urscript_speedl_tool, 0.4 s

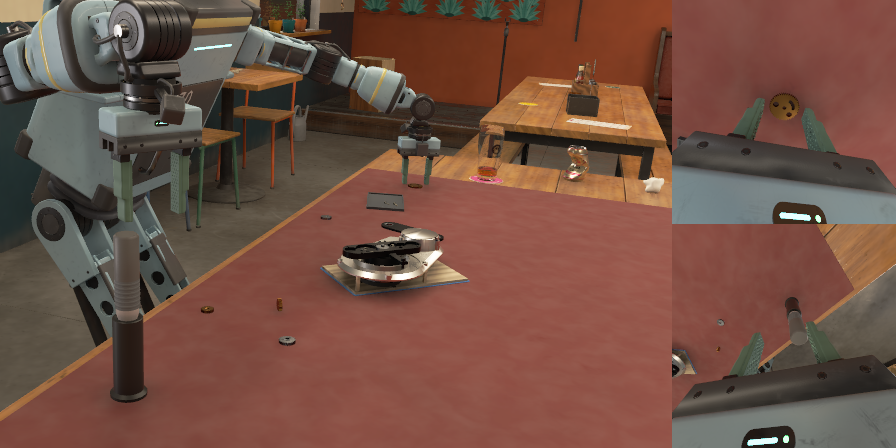R -207 269 921, 0 100 1, -75 1 -66, 60. L 259 511 2182, 0 100 -1, 99 0 16, 54. Base. Camera 532, 2 29 96, 100 -6 0

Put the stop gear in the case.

speedl(in_tool([0.000, 0.000, 0.000, 0.00, 0.00, 0.00]), a=5) # right
rq_move(115) # right
speedl(in_tool([-0.001, 0.000, 0.013, 0.00, 0.00, 0.00]), a=5) # left
rq_move(131) # left
set_base([0.000, 0.000, 0.000])
